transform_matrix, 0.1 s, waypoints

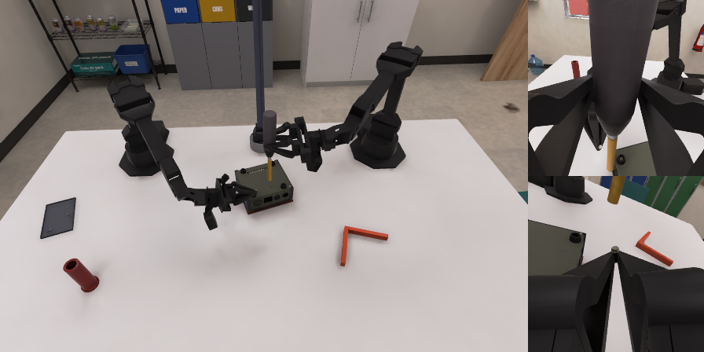R 389 -30 140, -17 95 -24, 90 25 35, 2. L 362 20 311, 2 -100 -10, -100 -2 0, 35. Camera 974 6 810, -70 0 -71, 2 100 -2
right matrix: -0.399 0.901 -0.172 0.389 0.157 0.252 0.955 -0.030 0.903 0.354 -0.242 0.140; gripper: 0.002
left matrix: 0.002 -1.000 0.020 0.362 -0.097 -0.020 -0.995 0.020 0.995 0.000 -0.097 0.311; gripper: 0.035

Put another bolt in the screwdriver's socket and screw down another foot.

right matrix: -0.058 0.972 -0.228 0.388 0.102 0.233 0.967 0.036 0.993 0.033 -0.113 0.143; gripper: 0.000
left matrix: -0.014 -0.999 0.038 0.377 -0.107 -0.036 -0.994 0.050 0.994 -0.018 -0.107 0.329; gripper: 0.025
